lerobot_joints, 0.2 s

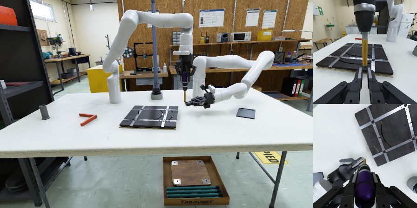R joints 42 50 -47 56 34 86 67, 356 184 230, 0 -1 -100, -55 -84 1, 31. L joints -71 89 -55 119 -1 38 123, 357 212 73, 0 -97 -22, -100 0 0, 11. Camera 1373 41 430, -94 -3 -33, -2 100 -4
{"right_j1.pos": 41.9, "right_j2.pos": 50.0, "right_j3.pos": -46.8, "right_j4.pos": 56.3, "right_j5.pos": 34.3, "right_j6.pos": 85.8, "right_j7.pos": 67.5, "right_grip.pos": 36, "left_j1.pos": -70.9, "left_j2.pos": 89.4, "left_j3.pos": -54.9, "left_j4.pos": 119.3, "left_j5.pos": -0.9, "left_j6.pos": 38.2, "left_j7.pos": 123.4, "left_grip.pos": 13}

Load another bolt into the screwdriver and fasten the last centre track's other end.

{"right_j1.pos": 41.4, "right_j2.pos": 48.9, "right_j3.pos": -47.1, "right_j4.pos": 56.9, "right_j5.pos": 33.8, "right_j6.pos": 86.3, "right_j7.pos": 67.5, "right_grip.pos": 25, "left_j1.pos": -72.4, "left_j2.pos": 88.2, "left_j3.pos": -55.1, "left_j4.pos": 118.4, "left_j5.pos": -0.8, "left_j6.pos": 41.0, "left_j7.pos": 123.2, "left_grip.pos": 12}
